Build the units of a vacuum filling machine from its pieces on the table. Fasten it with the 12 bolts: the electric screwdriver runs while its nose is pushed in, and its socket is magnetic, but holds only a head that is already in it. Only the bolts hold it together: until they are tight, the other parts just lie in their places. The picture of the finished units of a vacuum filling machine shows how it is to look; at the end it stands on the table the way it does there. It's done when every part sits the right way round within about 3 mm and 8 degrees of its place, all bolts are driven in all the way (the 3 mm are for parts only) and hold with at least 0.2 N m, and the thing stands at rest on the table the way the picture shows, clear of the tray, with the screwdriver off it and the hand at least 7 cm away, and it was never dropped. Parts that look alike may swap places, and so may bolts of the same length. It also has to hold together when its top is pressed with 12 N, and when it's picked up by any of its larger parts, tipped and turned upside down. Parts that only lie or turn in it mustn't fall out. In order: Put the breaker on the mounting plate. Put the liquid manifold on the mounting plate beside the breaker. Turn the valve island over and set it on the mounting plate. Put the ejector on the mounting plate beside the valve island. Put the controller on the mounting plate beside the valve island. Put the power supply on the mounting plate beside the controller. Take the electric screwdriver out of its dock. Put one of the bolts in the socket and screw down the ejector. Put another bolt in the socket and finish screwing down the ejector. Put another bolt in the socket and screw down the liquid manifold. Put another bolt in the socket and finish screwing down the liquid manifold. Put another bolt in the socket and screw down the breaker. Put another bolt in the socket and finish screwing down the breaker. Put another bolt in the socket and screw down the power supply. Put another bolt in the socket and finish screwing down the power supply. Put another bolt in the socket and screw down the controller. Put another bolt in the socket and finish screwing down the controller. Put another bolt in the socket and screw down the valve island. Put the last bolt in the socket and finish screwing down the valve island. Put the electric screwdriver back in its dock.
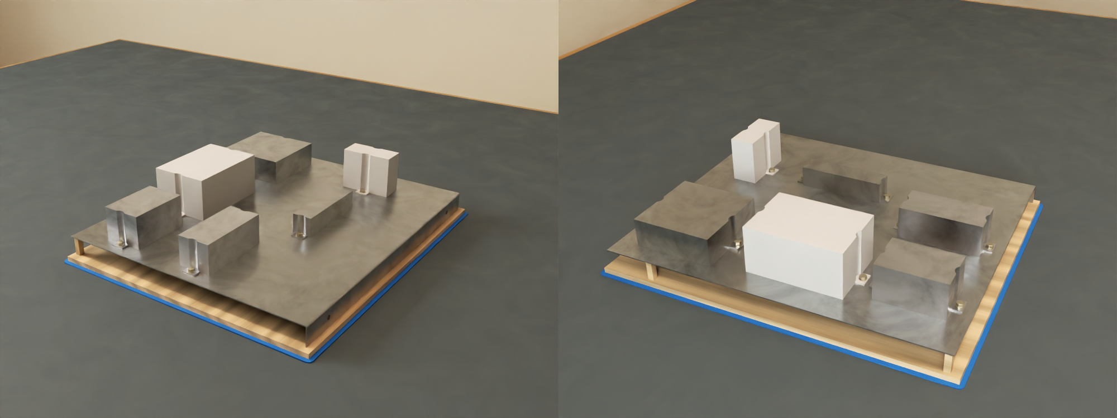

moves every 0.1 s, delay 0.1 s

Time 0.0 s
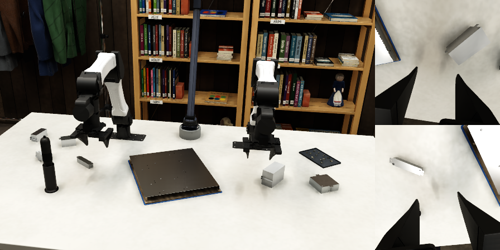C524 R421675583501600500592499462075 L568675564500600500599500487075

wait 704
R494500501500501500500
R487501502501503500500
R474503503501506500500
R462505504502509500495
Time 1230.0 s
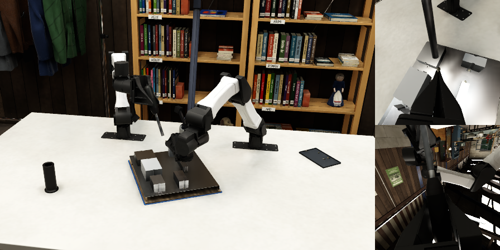C524 R474639601580494441560512579033 L483673589439562550578533554001

L496496503
L497494502
L498494502
L499495502
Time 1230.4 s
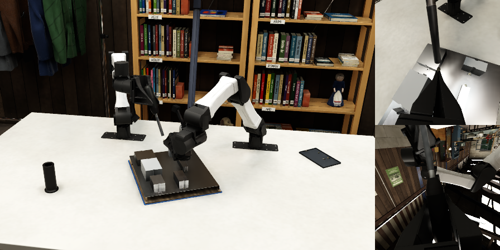C524 R474639601580494441560512579033 L482672590440562550578532554001

hold
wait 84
L500498501
L500497502500500499500
L500497503
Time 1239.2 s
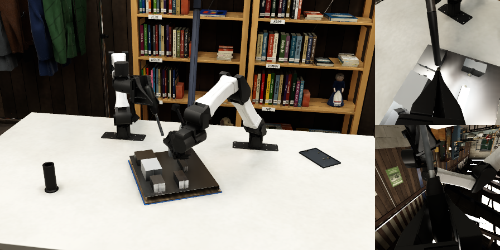C524 R474639601580494441560512579033 L482671590439562550578532554001

L500496503499500499500
L500496502
L500497501
L500497501500500500500
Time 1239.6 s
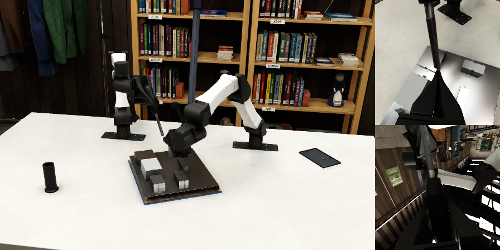C524 R474639601580494441560512579033 L482670591440563549578532554001

R500489500495500499500 L499497501
R500490500 L499498501501500501500
R500491499496500499500 L498498501
R500492499 L498497501502500501500
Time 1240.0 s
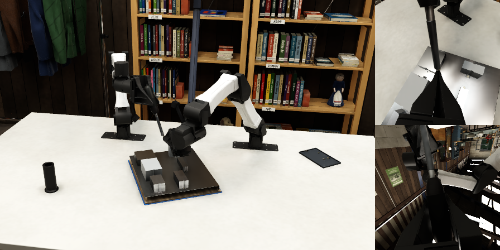C524 R474639601580494441560512579033 L482669591440563550578532554001

R501492499 L497496500
R500493499497500500500 L497496500
L497496500
R500494499 L497495500
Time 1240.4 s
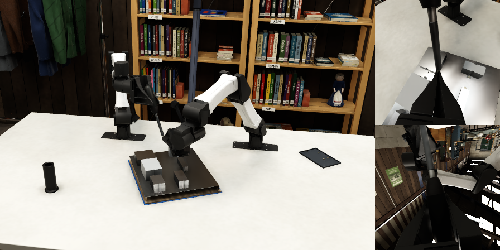C524 R474639601580495441559512579033 L481669591440563550578532554001

R500495499 L497495500503498501500
L498495500507495497500
R500496500498500499500 L499495500511493494500
L499494501512492492500
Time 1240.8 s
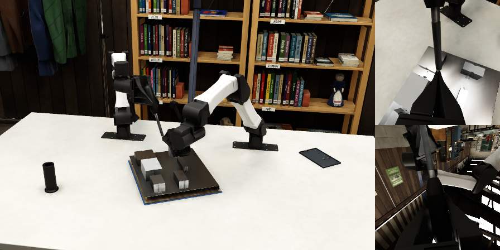C524 R474639601580494440560512579033 L481669590441563551577525559001

L499494502512492493500
R501497500499500500500 L500494502511492494500
R501497500500501499500 L500493503509493496500
R499498500502505497500 L499493503506493500500
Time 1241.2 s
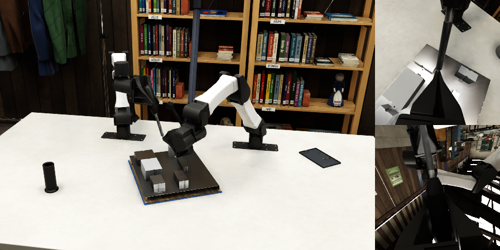C524 R474639601580495440560512579033 L482669591443563553573509568001

R499498499503508495500 L498493502502493504500
R499499499504511495500 L497493502500493506500
R499498499504511495500 L498494502499493506500
R499498499504511495500 L498494502499493506500
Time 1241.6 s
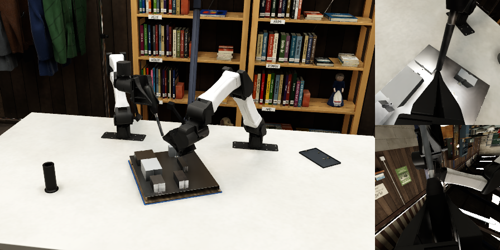C524 R474639600572494431569505572033 L482668591437562547566512574001

R500498499504511494500 L498494502499494506500
R500498499504512494500 L499494501499494506500
R500498499504511494500 L498494502499494506500
R500497499503511494500 L498494503499494506500
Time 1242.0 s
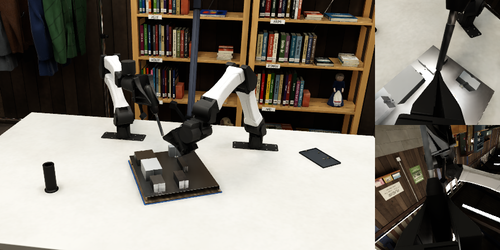C524 R473639600560494421579497561033 L481669591431561539559517579001

R500497500503511494500 L498494502498494506500
R500497500504511494500 L498494501498495506500
R500498499504511494500 L498494501498495506500
R501498499504511494500 L498494501498494506500
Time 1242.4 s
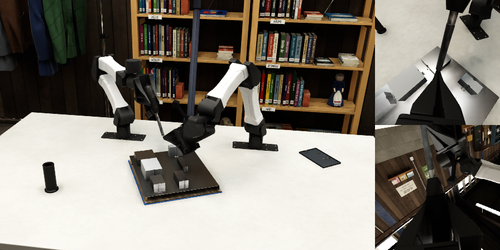C524 R473639600548495412587489548033 L481669592426559531552522583001

R501498500504511494500 L498494501498494506500
R500497500503511494500 L498494501497494506500
R500495499502509493500 L498495500497495505500
R500489499499506493500 L500500496497496502500
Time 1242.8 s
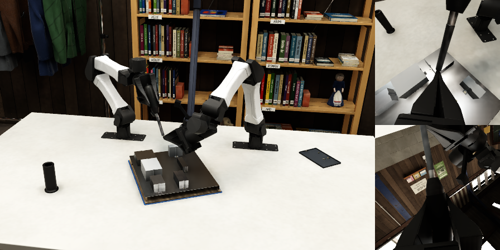C524 R473639599534497406592482534033 L481669592421557523544526586001

R501485499497503493500 L501504494498497499500
R501484499 L501505495
L501505496
R501484500 L501505496
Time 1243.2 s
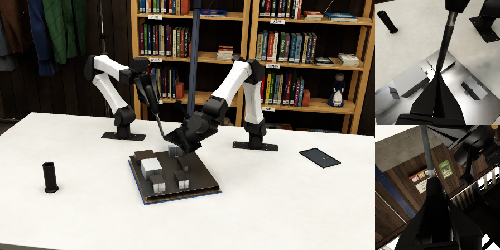C524 R473639599532498405593480531033 L482669591421557521542527586001

hold
hold
hold
R501484499495500494500
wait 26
L501504497499499499514
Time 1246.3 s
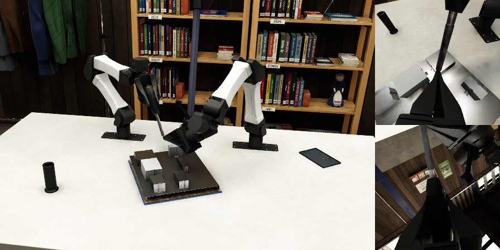C524 R473639599532498405593480531033 L482669591420557521543527586001

R502484500495500495500 L500501498499500500509
R503485500 L499499500500500500500
R502485499496500495500
R501485499 L500501499500500500500
